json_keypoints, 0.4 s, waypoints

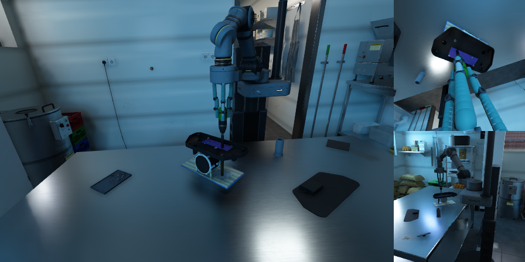R 539 -307 274, -3 0 -100, 37 -93 -1, 35. Base. Camera 1288 -438 512, -93 2 -37, 5 100 -5
{"arm": {"points": [542.5, -307.4, 394.4, 528.5, -281.6, 274.8, 549.2, -333.0, 274.1]}, "base": [0.0, 0.0, 0.000]}

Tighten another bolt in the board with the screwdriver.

{"arm": {"points": [538.4, -308.5, 389.5, 531.1, -297.8, 269.8, 538.5, -316.4, 269.4]}, "base": [0.0, -0.1, 0.000]}
